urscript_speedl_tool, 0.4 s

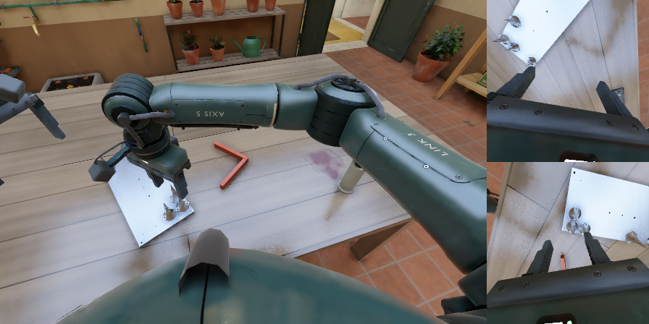R -157 378 263, 0 100 0, -89 0 46, 56. L -388 277 265, 0 100 0, -33 0 -94, 110. Base. Camera 509, 0 75 66, 100 0 0

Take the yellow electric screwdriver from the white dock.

speedl(in_tool([-0.107, -0.137, -0.145, -0.01, -0.01, 0.40]), a=5) # right
rq_move(125) # right
speedl(in_tool([0.000, 0.000, 0.000, 0.00, 0.00, 0.00]), a=5) # left
rq_move(1) # left
set_base([0.000, 0.000, 0.000])
